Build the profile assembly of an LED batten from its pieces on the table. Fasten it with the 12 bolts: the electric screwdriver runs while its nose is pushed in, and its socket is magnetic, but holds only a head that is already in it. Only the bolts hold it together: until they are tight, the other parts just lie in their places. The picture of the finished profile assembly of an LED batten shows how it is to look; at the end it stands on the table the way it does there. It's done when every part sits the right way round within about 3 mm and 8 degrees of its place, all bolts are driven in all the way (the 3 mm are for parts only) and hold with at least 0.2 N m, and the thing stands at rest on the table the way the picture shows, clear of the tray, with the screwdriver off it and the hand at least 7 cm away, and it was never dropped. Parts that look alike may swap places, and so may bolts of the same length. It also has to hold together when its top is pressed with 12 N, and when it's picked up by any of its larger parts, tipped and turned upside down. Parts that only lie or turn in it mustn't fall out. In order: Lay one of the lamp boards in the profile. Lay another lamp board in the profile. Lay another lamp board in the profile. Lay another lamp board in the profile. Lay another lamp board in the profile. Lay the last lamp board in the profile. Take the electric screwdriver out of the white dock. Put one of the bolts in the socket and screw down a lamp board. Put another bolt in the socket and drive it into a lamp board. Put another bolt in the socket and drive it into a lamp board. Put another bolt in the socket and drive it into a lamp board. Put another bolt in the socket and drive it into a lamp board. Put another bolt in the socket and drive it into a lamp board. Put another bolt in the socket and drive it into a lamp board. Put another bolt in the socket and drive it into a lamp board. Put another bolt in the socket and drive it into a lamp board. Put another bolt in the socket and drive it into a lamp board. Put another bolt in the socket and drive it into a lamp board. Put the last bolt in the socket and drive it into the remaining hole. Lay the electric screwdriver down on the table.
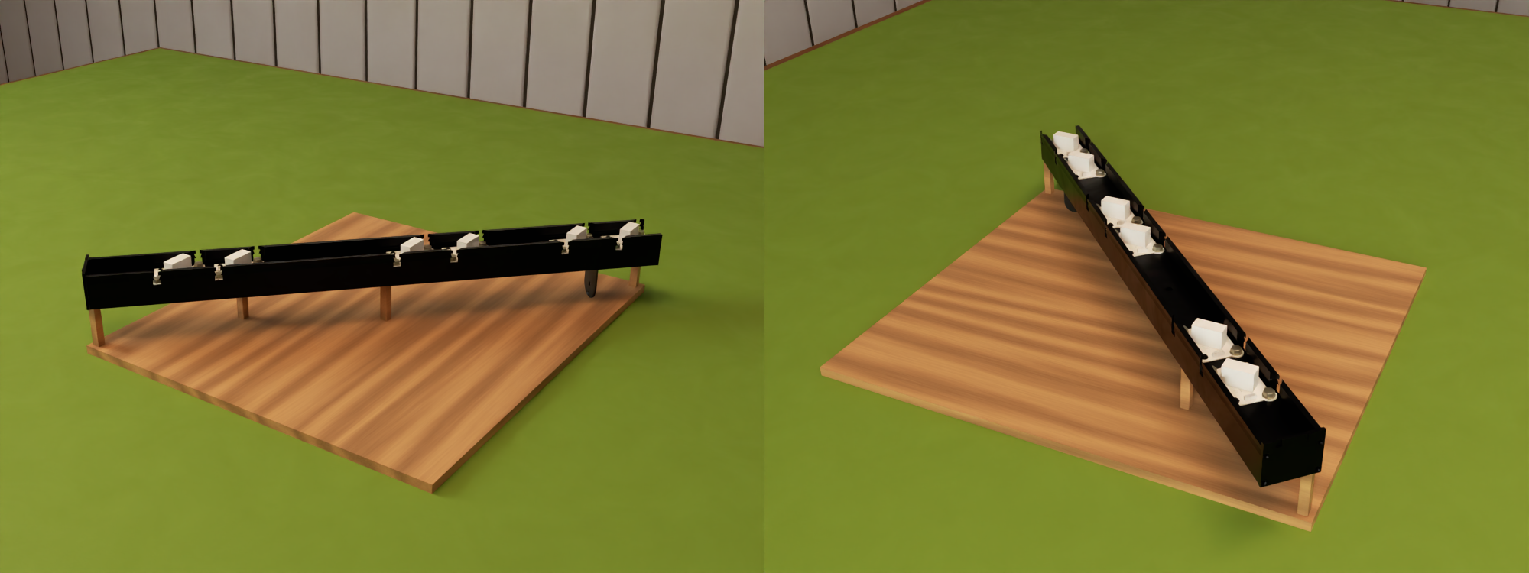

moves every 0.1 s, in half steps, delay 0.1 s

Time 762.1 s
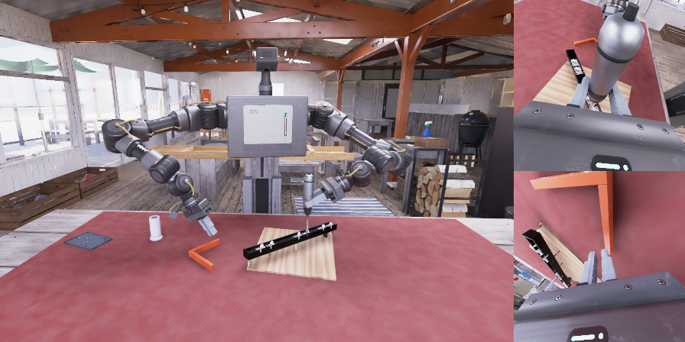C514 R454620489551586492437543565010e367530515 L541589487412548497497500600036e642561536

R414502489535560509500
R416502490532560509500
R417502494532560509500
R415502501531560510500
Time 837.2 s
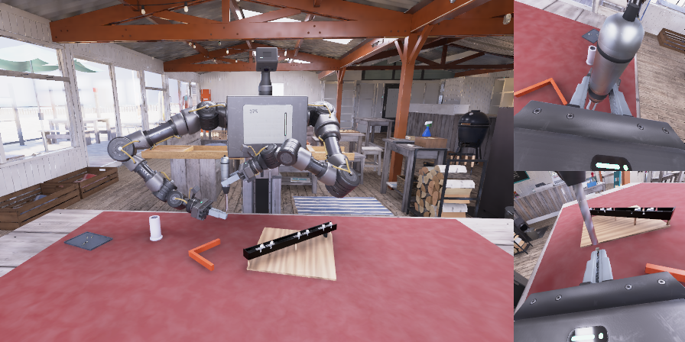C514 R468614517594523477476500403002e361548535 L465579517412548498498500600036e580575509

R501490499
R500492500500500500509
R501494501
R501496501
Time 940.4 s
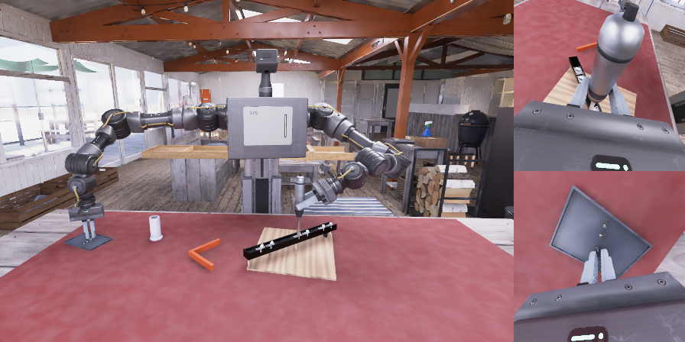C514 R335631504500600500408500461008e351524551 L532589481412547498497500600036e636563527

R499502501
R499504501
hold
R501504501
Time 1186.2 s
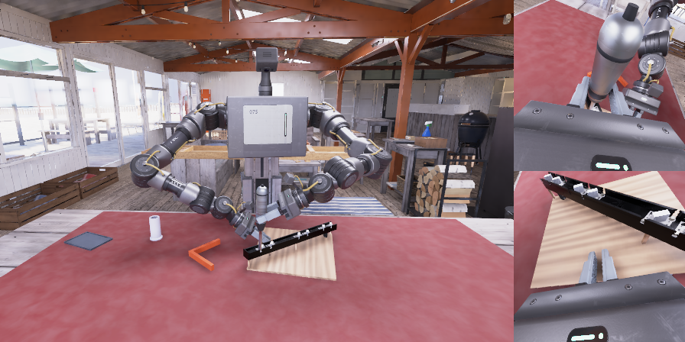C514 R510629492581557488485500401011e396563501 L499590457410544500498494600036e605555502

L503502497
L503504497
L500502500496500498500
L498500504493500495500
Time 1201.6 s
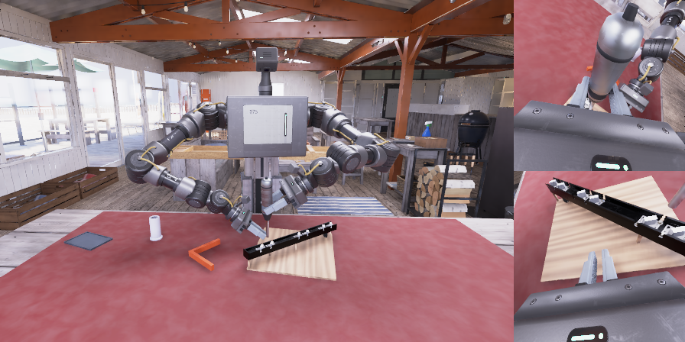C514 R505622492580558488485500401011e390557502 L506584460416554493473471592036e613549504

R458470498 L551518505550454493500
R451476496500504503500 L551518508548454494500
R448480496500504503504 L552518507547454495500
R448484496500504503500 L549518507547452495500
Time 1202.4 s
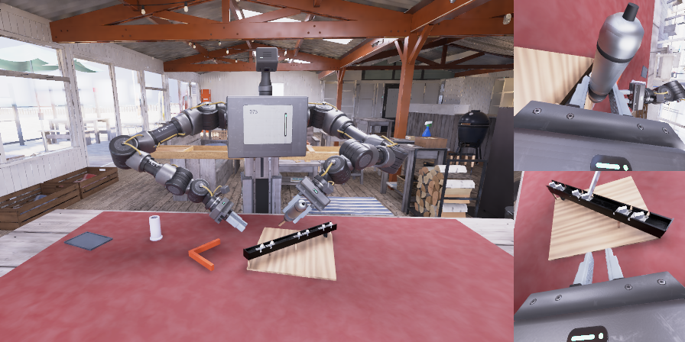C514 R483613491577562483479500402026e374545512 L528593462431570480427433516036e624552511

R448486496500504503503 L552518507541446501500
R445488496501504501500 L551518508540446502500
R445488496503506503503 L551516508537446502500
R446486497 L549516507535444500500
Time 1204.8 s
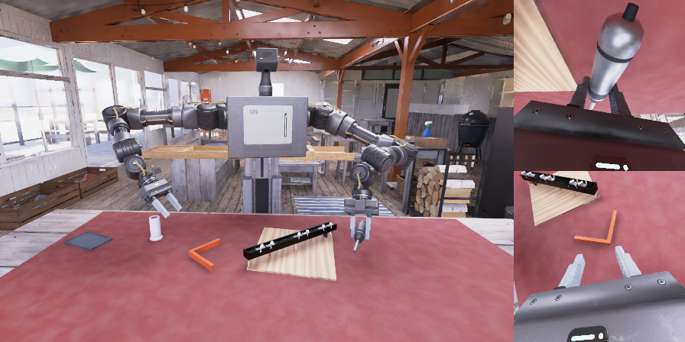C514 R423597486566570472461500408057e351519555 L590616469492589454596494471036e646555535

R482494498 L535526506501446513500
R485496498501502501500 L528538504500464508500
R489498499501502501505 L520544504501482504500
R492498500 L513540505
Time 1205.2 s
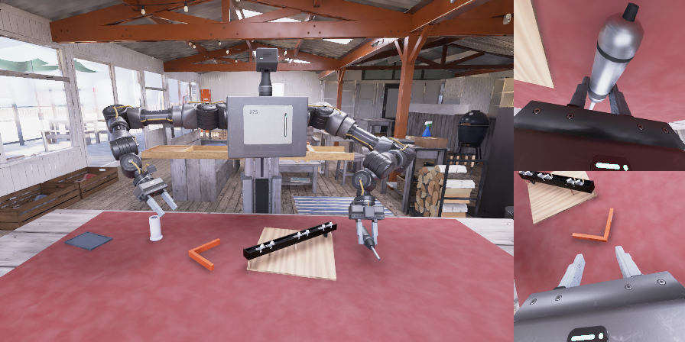C514 R420596485565570472461500408057e350518556 L594623470497588453600500493036e646559539

R492498500 L506528503
R490498498500500500497 L501522501
R492498500 L499514501
L499508501
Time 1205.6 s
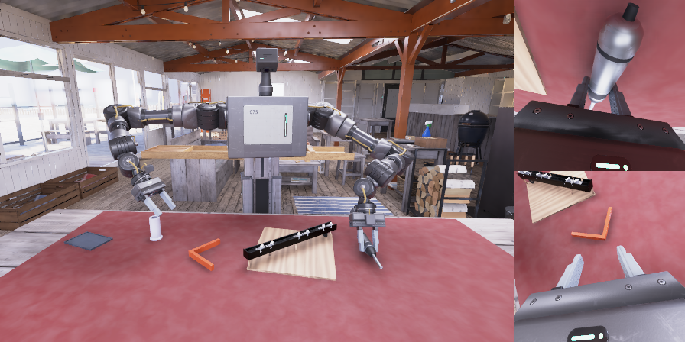C514 R418596485565570472461500408059e350518557 L595628470497589454600500493036e646562542

hold
hold
hold
hold
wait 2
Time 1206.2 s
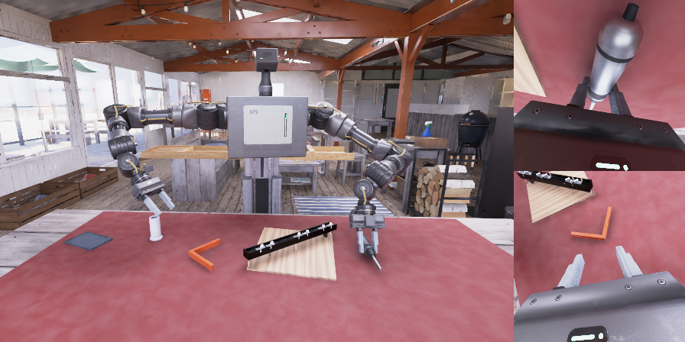C514 R418596485565570472461500408059e350518557 L595629470497589454600500493036e646562542

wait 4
L500500500e503494500
L500502500
L501504501
L500506503
L500504503499498501500
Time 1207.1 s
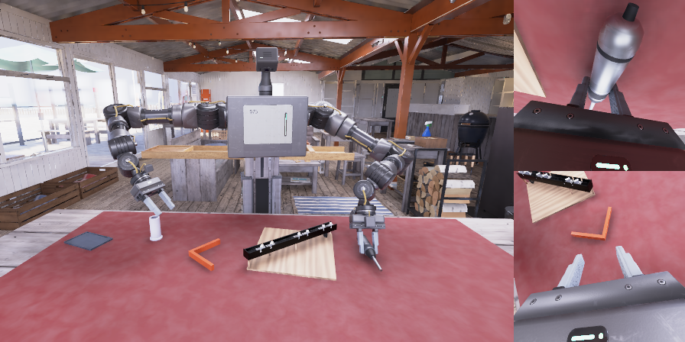C514 R418596485565570472461500408059e350518557 L595630470497589454600500493036e646562542

L499502501
L499500501500500500500
L500502500
hold
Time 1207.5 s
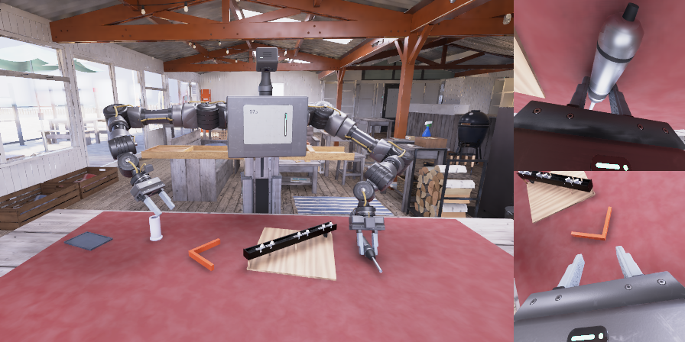C514 R418596485565570472461500408059e350518557 L595631470497588453600500494036e646562542

L500502503
hold
L500502503
L500502500
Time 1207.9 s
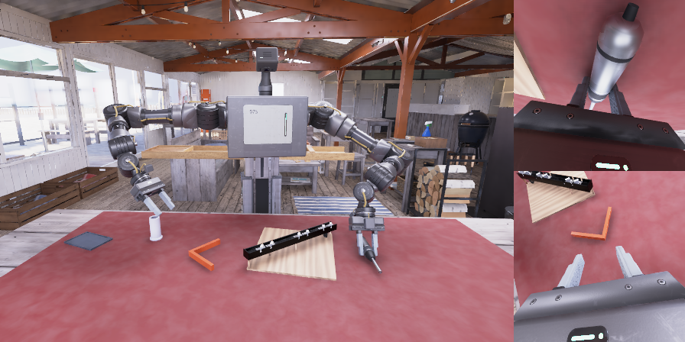C514 R418596485565570472461500408059e350518557 L595631470497588453600500493036e646562543

L500498500
hold
hold
hold
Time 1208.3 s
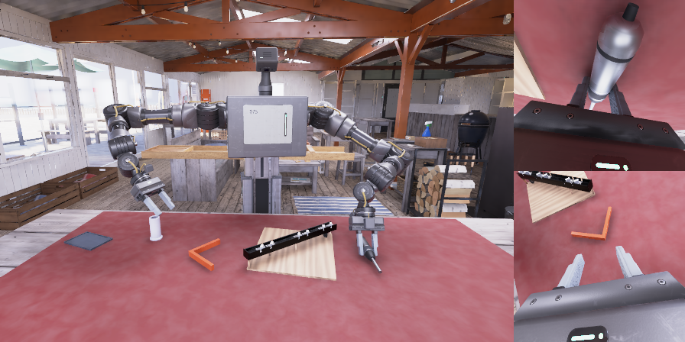C514 R418596485565570472461500408059e350518557 L595631470497588453600500493036e646562543

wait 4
L500500500500500500521
hold
hold
hold
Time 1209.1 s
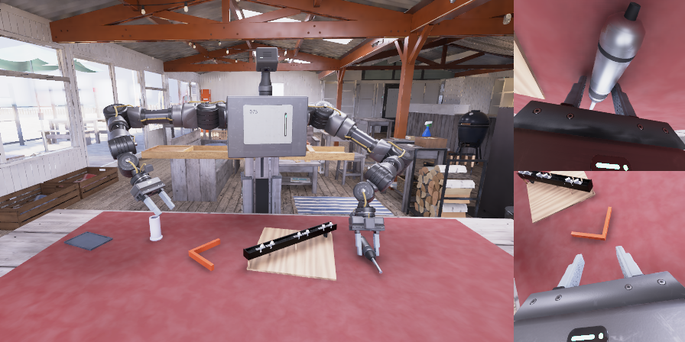C514 R418596485565570472461500408059e350518557 L595631470497588453600500494057e646562543

L500492500
L500476500
L500454500500500500508
L500434500
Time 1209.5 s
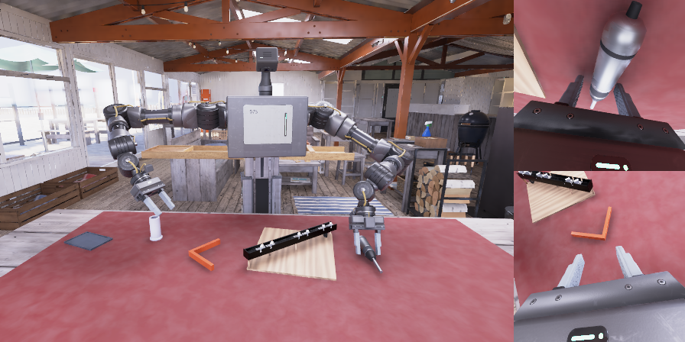C514 R418596485565570472461500408059e350518557 L595628470497588453600500494057e647560541

L501426499500500500511
L501426499e510448472
L501436499e511440471
L500450500e510442472
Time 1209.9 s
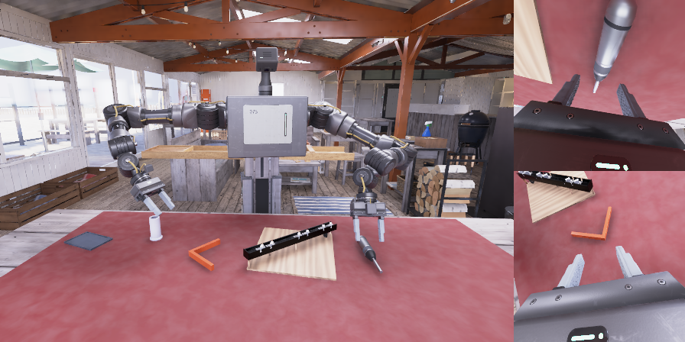C514 R418596485565570472461500408059e350518557 L595614470497588453600500493068e649551537

L500468500
hold
L500496500500500500505
hold
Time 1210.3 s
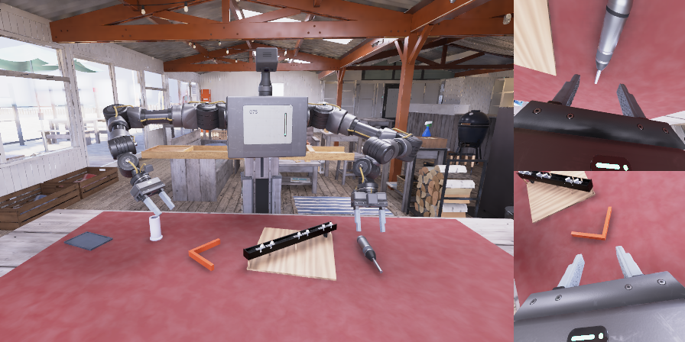C514 R418596485565570472461500408059e350518557 L595609470497588453600500494068e649546534

hold
hold
L500500500500500500497
hold
hold
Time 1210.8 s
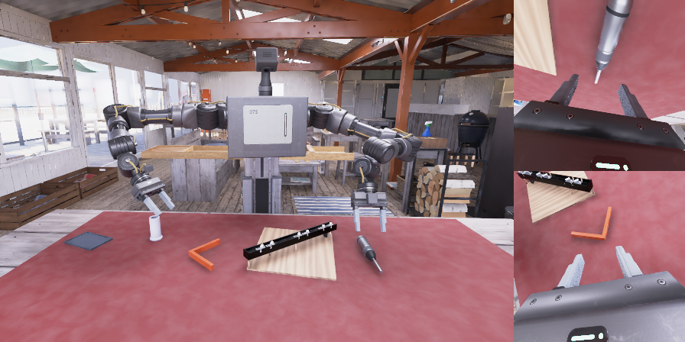C514 R418596485565570472461500408059e350518557 L595609470497588453600500494073e649546534

hold
hold
hold
hold
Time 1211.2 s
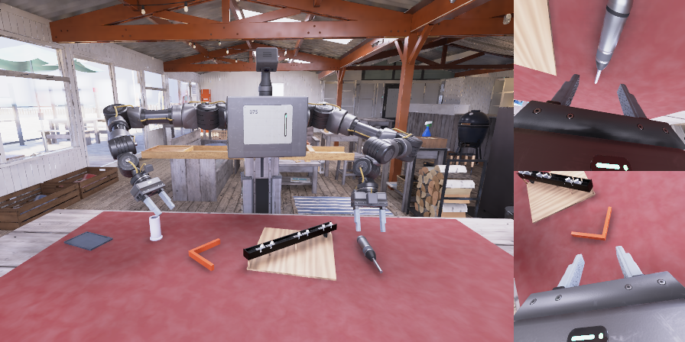C514 R418596485565570472461500408059e350518557 L595609470497588453600500494070e649546534

hold
hold
hold
hold
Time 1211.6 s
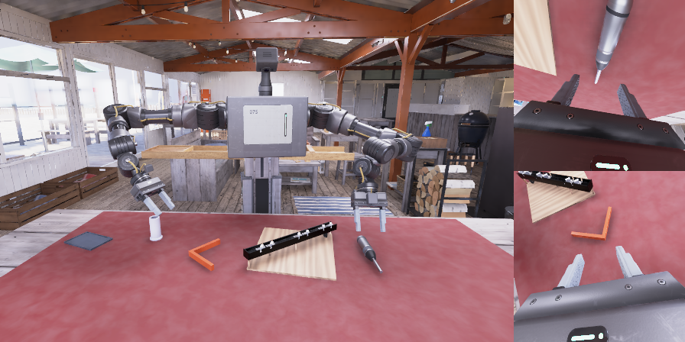C514 R418596485565570472461500408059e350518557 L595609470497588453600500494070e649546534

done
